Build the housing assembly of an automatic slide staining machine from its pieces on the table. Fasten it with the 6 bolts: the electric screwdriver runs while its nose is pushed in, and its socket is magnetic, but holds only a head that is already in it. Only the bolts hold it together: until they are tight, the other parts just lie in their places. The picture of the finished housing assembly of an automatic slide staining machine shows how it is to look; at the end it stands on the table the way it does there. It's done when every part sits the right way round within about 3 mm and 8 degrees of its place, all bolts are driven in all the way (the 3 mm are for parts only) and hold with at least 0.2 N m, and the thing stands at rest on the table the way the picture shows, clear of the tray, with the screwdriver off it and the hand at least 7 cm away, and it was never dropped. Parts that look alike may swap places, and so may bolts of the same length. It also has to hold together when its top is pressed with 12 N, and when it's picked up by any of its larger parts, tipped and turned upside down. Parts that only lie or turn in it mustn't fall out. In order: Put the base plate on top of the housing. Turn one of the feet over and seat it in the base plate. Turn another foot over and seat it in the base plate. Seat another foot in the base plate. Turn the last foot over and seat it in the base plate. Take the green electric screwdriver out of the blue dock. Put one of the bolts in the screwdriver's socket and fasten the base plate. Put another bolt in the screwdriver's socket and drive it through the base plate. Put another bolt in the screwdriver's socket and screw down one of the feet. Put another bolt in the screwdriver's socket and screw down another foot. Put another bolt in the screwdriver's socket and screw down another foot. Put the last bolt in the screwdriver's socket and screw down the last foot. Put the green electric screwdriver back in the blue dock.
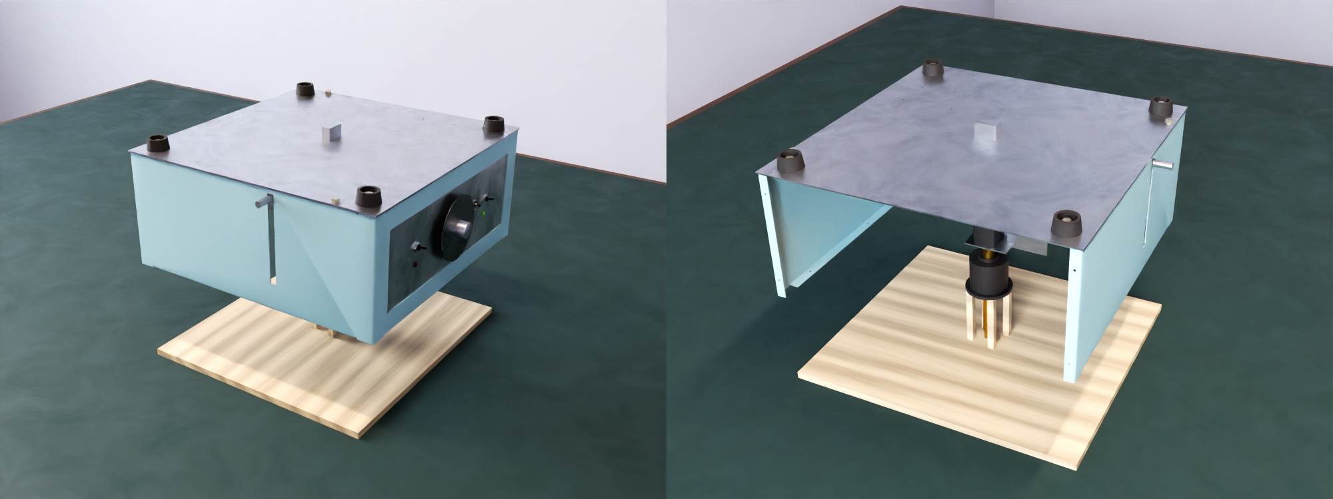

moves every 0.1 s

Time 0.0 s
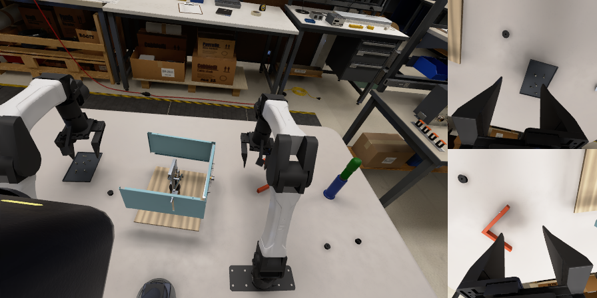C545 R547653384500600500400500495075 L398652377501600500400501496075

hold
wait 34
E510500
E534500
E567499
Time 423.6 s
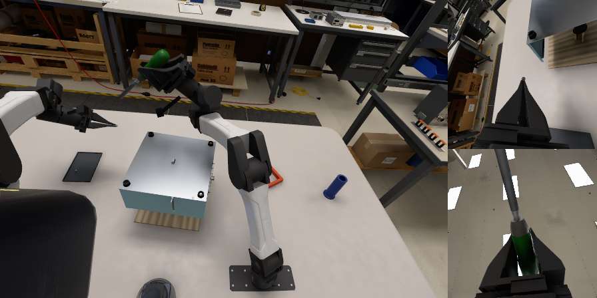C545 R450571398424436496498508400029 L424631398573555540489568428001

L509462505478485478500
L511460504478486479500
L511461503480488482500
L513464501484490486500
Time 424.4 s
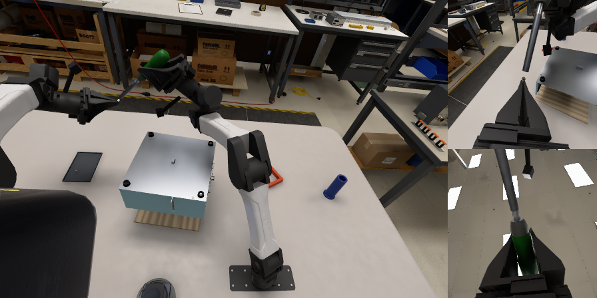C545 R450571398424436496498508400029 L431609400581542542528534410001

hold
hold
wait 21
L501495499
L503492499
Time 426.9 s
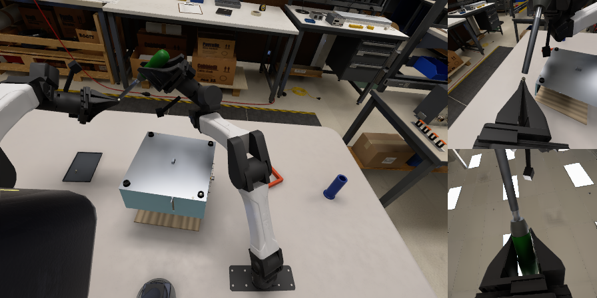C545 R450571398424436496498508400029 L431607399581542542528534410001

L503492499
R504493498 L503495499
R503494498 L502497500
R503495499501500502500 L502498500
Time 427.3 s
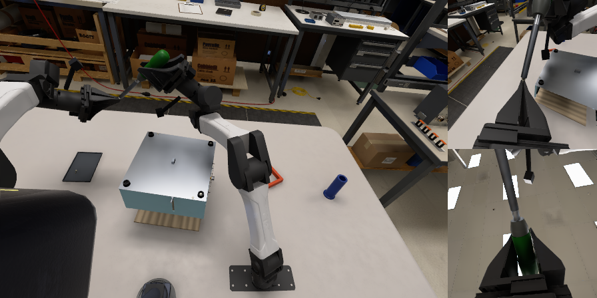C545 R450571398424436496498509400029 L432606399581542542528534410001

R503495500 L503498500501500499500
L503499500
L503500500
L503500498
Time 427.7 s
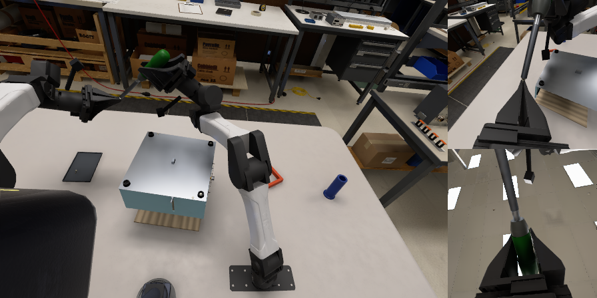C545 R450571398423436496498509400029 L433606400581541542529535411001

L502500499500501500500
L502499500
L502499501
R502495499 L502498502
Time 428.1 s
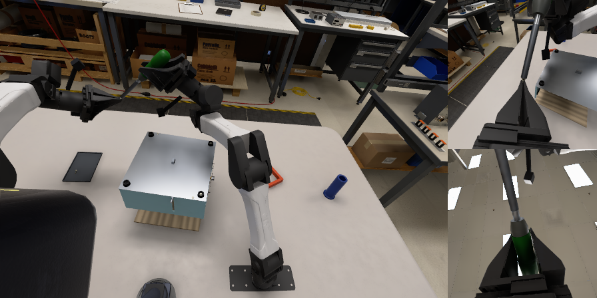C545 R450571398423436496498509400029 L433606400581542542529534411001

R499495499502502500500 L502498500501501499500
R494494498502503496500 L502497497501502498500
R488492496503504490500 L503496496502502498500
R484491495504506486500 L504493494
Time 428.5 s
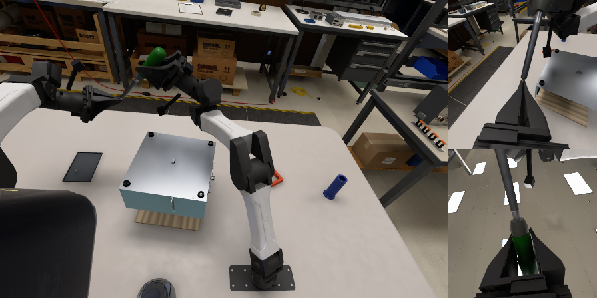C545 R447569397418443496496512401029 L433607400581542542529534411001

R482492494504507485500 L504491495503503497500
R481494495503508484500 L504490495503504496500
R480496496502510484500 L504489495
R480498497500512484500 L504488494503505496500
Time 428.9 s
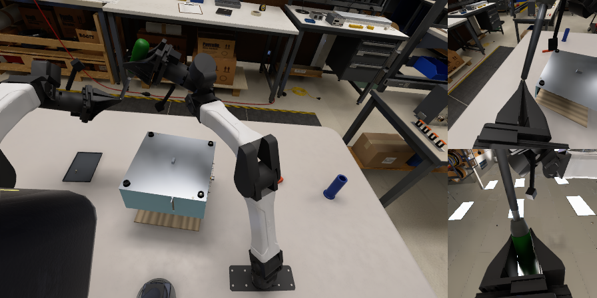C545 R441567395409459502490517402029 L433606400580542542529535411001

R484500499498516488500 L504488494
R489502500495520492500 L504488494
R495503502493522497500 L504488494503504495500
R499504504491523501500
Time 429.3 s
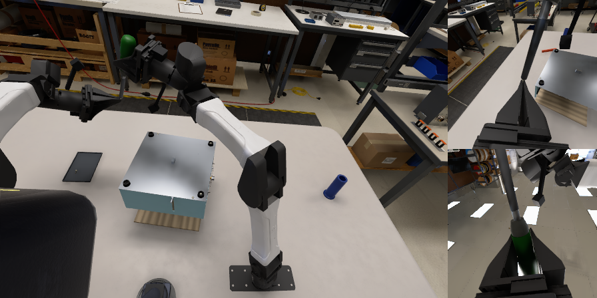C545 R437566394409469528466514407029 L433606400581542542529535411001

R502505505490523503500
R503505505490522504500
R503506504490522504500
R503506504490522504500
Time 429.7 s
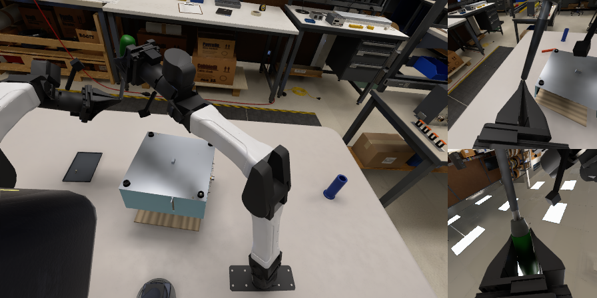C545 R438566395422468553443503418029 L433606400581542542529535411001

R503506503490522504500
R503506502490522504500
R503506502490522504500
R503506502490522504500
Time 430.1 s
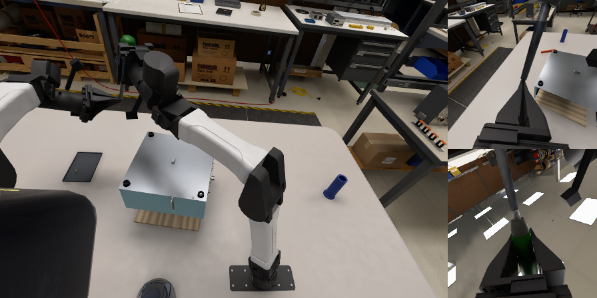C545 R440566397446472579420487441029 L433606399581541541528535410001

R503506501491521504500
R502506500491520504500
R502506500492517503500
R501505500494513502500 L503490497
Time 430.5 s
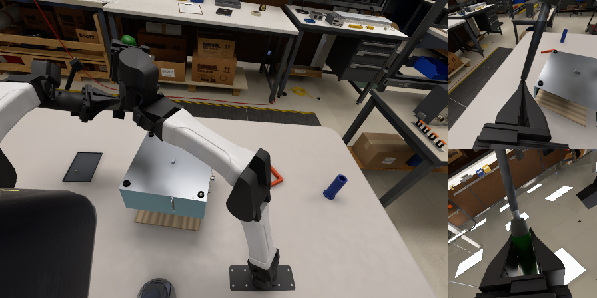C545 R441567397470479593409477465029 L433606399581541541528535411001

R500498499498506502500 L502494498502502498500
R501491498502500503500 L500498499500500500500
R502485497504497505500 L498502501499499501500
R503480496505496507500 L498505502498498502500
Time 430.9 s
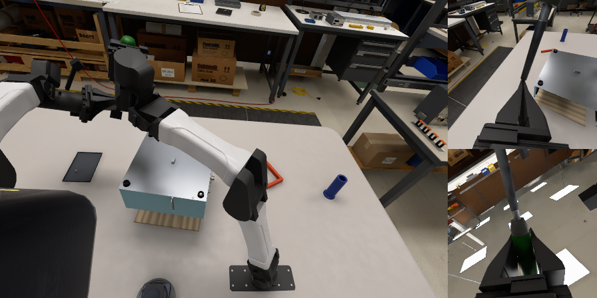C545 R442566397472479594408477467029 L433606399581542541528534410001

R503479496505497507500 L498505503499498502500
hold
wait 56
R502482497 L499503502
R501485497504498506500 L500501501500499501500
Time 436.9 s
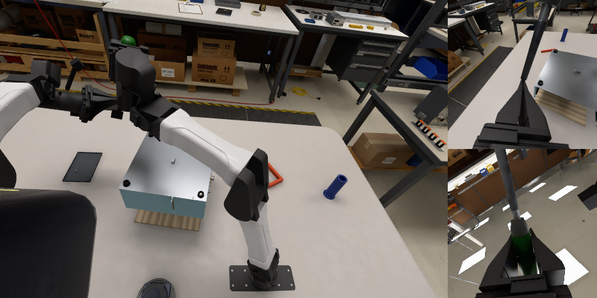C545 R442566397471478593409477466029 L433606399581542542529534410001

R500486497503498505500 L499500501500500500514
L499500502500500500513
L500500501
hold
R501487498 L499501501
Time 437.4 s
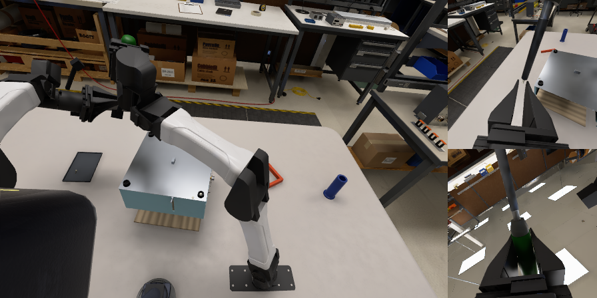C545 R442566397471478593409477466029 L433606400581542542528534410014

R501486498 L497503501
R502484496 L495507500501500501500
R505481494502499504500 L491512498502501502500
R507481489501498501500 L491517494505503504500
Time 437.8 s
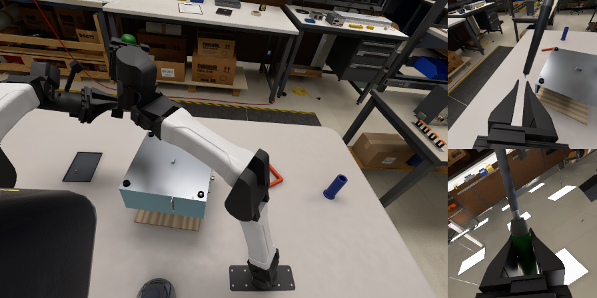C545 R442565397470479593409477466029 L431608399580543542528535411014

R509481482499496498500 L495519487510505507500
R510483472497493495500 L503519480516508510500
R508486464497489493500 L512516476521509513500
R506490459498486493500 L519513473525510515500
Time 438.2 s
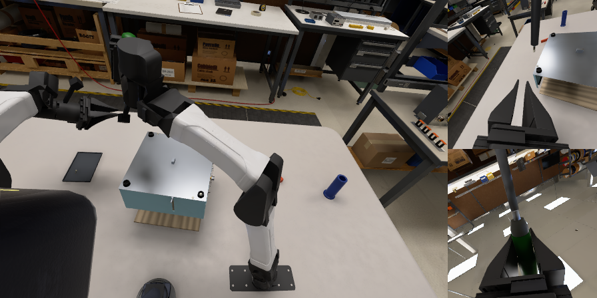C545 R446563388461488591410486460029 L432615393578545543515553417014

R503495456499484494500 L525511472527510515500
R501499455500483495500 L527510471528509514500
R499502454501481496500 L529509471529509512500
R498506455502480497500 L529508470530508510500
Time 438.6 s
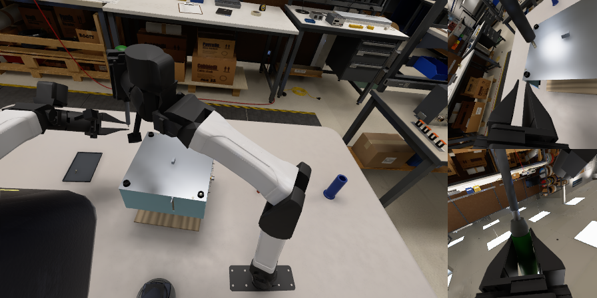C545 R447566374444496583418494444029 L441619384575545548495577436014

R498510454503479499500 L528508468531508509500
R499513456504480501500 L524509467530507507500
R500513456505480503500 L520512468530506506500
R501513458507480506500 L515512472526505504500
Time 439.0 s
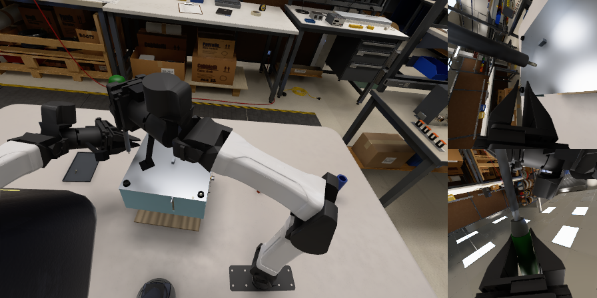C545 R447576355422500562438500422029 L452623371576532557478594476014

R502513461508481508500 L510511479519503503500
R503510469509483511500 L506507487511502501500
R505504478511486513500 L503504494
R505499485511490514500 L501501498502500500500
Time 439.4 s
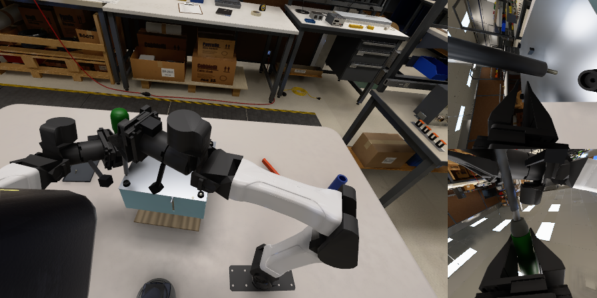C545 R449585343410490543456503410029 L455626365577524559475596493014

R505496492509495513500
R504494496506498511500
R503492499
R502490499
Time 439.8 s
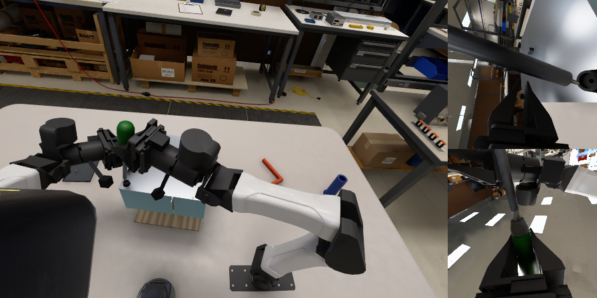C545 R450589341410481538460505408029 L455626365577524560474596494014

hold
hold
hold
hold
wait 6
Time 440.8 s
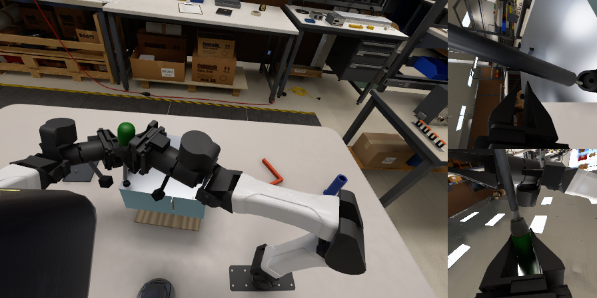C545 R450590341409481538460505408029 L455626365577524560474596494014

hold
hold
hold
hold
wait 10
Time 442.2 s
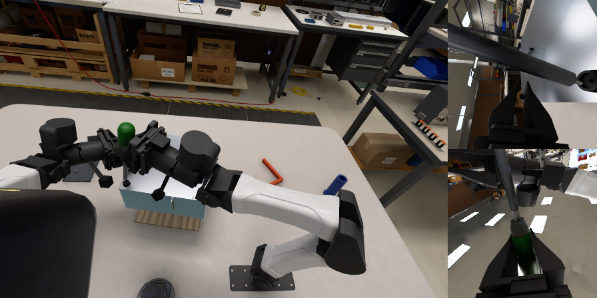C545 R450590341409481538460505408029 L455626365577524560474596494014

hold
hold
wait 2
R501485500
R500486500
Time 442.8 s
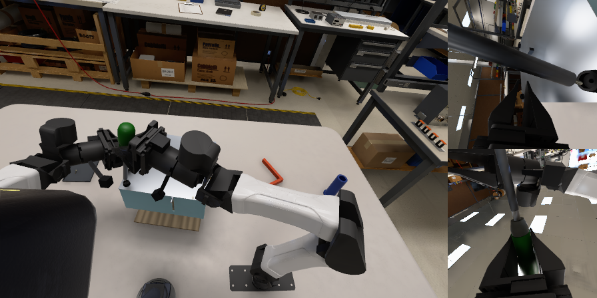C545 R450590341409481538460505408029 L455626365577524560474596494014

R500488499
R501489499
R501490500
R501490499
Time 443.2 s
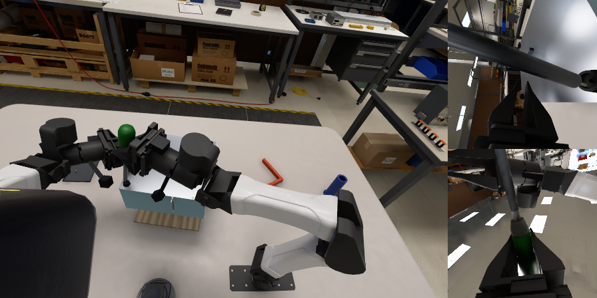C545 R450591341410481538460505408029 L455626365577524560474596494014

R501489499
R502490500502500505500
R501490499503500503500
R501491500504500502500
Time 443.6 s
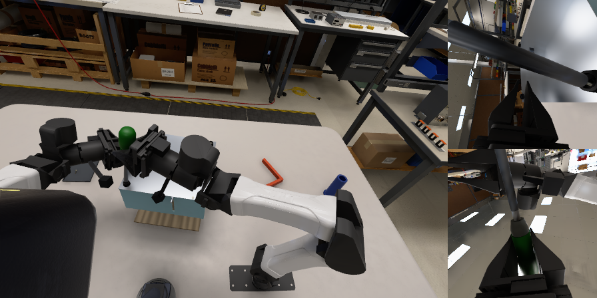C545 R450593341409481538460505408029 L455626365577524560474596494014

R501492500503500503500
R501492499501500504500
R501492499499500504500 L499500500
R501491499498499505500
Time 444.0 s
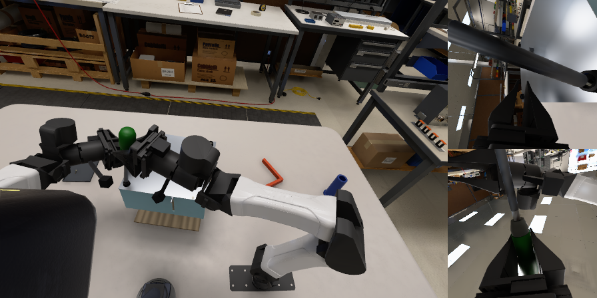C545 R450593341409481538461506408029 L455626365577524560474596494014

R501491499500499504500
R502491499502500503500
R502491500504501502500
R502491501505501502500
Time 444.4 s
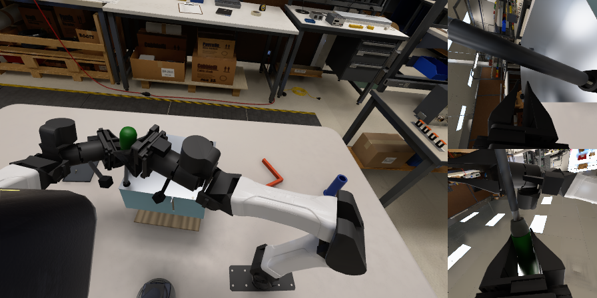C545 R450593341409481538461505408029 L455626365576524560474596494014

R502491500503500502500
R502491499501500503500
R501491499499500504500
R502489499499500505500
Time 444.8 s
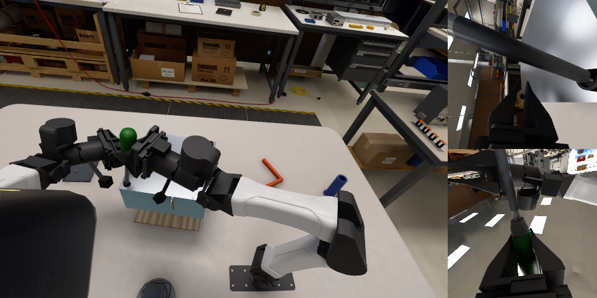C545 R450593341409482537461505408029 L455626365576524560474596494014

R502488499501500505500
R502489500503500504500
R502488501505501503500
R502488501505501502500
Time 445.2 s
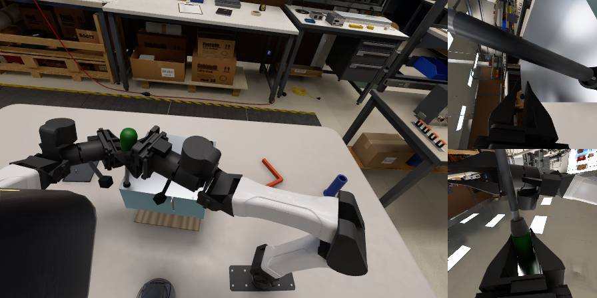C545 R450593341409482538461504408029 L455626365576524560474596494014

R502489501504501503500
R501489500501500504500
R496488502499500501500
R491488504497500497500
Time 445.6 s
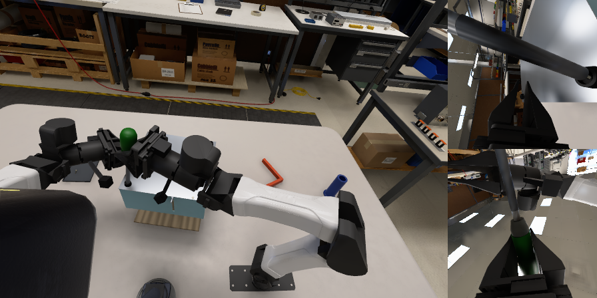C545 R450593341409483538461506408029 L455626365576524560474596494014

R487488506496500494500
R485488507497500493500
R485488507498500494500
R485488506498500495500
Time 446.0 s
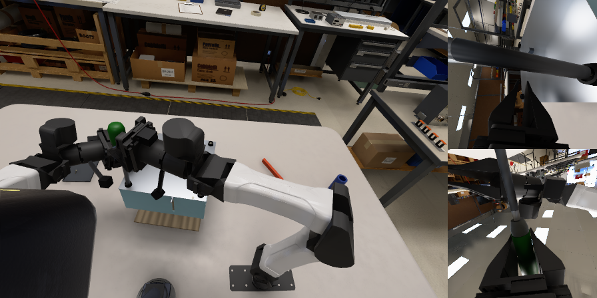C545 R445594343407500538462506408029 L455626365576524560474596494014

R490488505
R495487503501501502500
hold
hold
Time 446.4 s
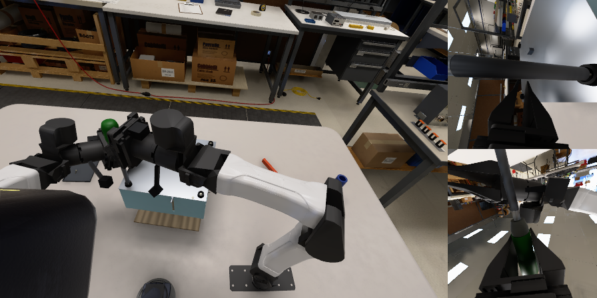C545 R443594344408506538462506408029 L455626365576524560474596494014

hold
hold
hold
hold
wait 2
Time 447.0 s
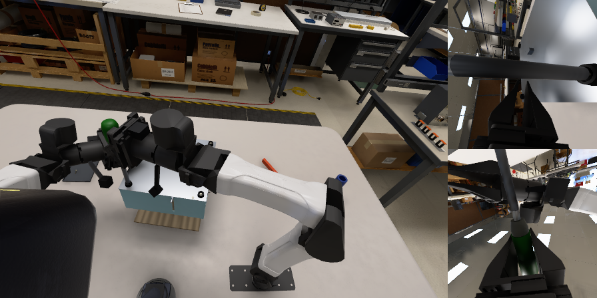C545 R443594344408506538462506408029 L455626365576524560474596494014

hold
hold
hold
hold
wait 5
